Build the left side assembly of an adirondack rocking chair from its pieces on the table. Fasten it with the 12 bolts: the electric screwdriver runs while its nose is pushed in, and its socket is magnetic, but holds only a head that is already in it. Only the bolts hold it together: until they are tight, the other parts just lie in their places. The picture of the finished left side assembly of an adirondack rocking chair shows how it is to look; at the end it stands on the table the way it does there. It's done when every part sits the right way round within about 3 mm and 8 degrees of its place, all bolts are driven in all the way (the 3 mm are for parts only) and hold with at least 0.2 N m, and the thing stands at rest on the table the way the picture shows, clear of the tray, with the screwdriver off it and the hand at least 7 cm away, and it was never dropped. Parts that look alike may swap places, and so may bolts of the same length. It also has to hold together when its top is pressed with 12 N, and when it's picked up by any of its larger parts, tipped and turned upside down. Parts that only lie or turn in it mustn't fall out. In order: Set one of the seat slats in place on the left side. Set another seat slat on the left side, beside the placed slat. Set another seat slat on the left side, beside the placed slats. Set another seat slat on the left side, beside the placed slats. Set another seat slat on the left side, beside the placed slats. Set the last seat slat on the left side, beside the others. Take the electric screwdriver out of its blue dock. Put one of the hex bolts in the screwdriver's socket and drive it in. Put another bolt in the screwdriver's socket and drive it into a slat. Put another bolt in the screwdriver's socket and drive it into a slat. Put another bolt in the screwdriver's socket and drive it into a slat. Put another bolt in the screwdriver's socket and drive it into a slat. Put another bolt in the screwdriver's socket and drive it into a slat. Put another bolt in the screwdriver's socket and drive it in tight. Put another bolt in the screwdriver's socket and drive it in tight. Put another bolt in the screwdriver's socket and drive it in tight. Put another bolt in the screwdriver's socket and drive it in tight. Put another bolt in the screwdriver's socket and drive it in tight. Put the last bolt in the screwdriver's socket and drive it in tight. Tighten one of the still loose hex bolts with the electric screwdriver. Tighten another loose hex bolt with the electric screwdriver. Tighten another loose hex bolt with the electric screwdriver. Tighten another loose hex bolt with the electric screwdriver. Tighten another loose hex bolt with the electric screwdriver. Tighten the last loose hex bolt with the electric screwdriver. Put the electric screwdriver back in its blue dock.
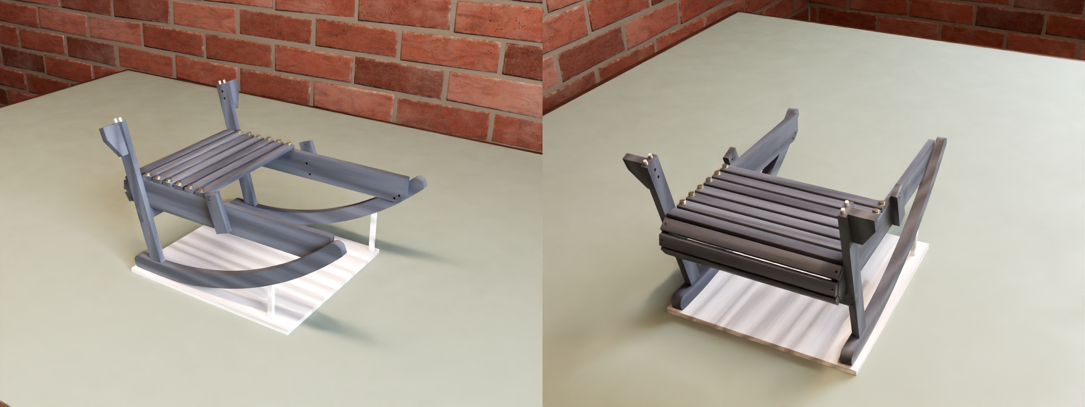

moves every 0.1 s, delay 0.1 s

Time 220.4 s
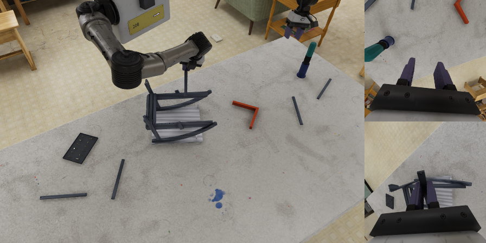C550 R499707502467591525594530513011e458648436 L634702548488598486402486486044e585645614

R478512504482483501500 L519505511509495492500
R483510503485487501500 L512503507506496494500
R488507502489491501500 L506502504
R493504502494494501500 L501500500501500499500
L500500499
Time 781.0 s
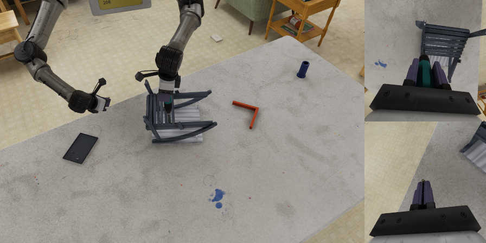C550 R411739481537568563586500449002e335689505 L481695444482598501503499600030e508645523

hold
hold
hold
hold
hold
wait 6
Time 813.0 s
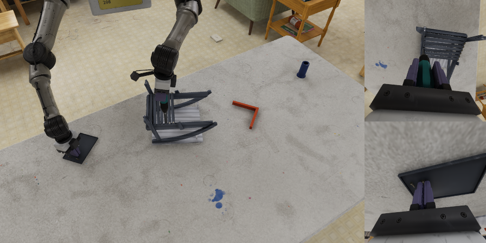C550 R378765427513599494540500592002e346688501 L477693443482598501501499600030e505642522

L500498500
L500497500
L500496500
L500497500
L500500500
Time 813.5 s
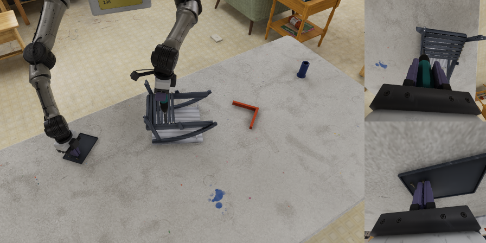C550 R378765427513599494540500592002e346687501 L477693443482598501501499600030e505641523

L500502500
hold
L500500500
L499500500
hold
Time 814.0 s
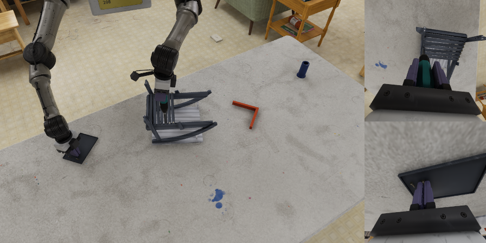C550 R378765427513599494540500592002e346687501 L477694443482598501501499600030e505642522

L500500500
hold
hold
hold
hold
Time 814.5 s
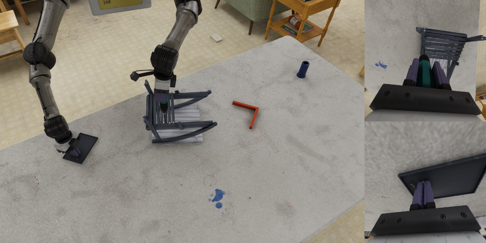C550 R378765427513599494540500592002e346687501 L477694443482598501501499600030e505642522

hold
hold
hold
hold
hold
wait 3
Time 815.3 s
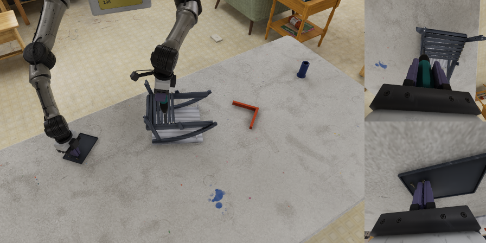C550 R378765427513599494540500592002e346687501 L477694443482598501501499600030e505642522

hold
hold
L500501500
L500503500
L500505500
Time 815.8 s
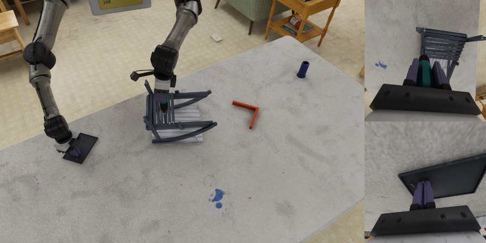C550 R378765427513599494540500592002e346687501 L477694443482598501501499600030e505642522

L500506500
hold
hold
hold
L500504500
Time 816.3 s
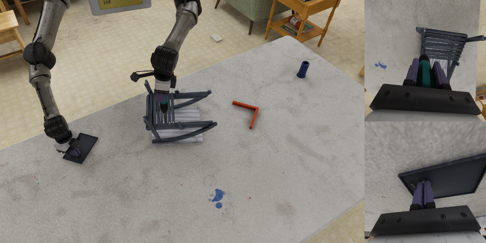C550 R378765427513599494540500592002e346688501 L477694443482598502501499600030e505642522

hold
hold
L500504500
hold
hold
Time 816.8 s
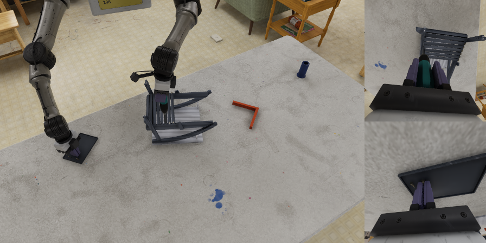C550 R378765427513599494540500592002e346688501 L477694443482598502501498600030e505642522

hold
hold
L500503500
L500501500
L500499500
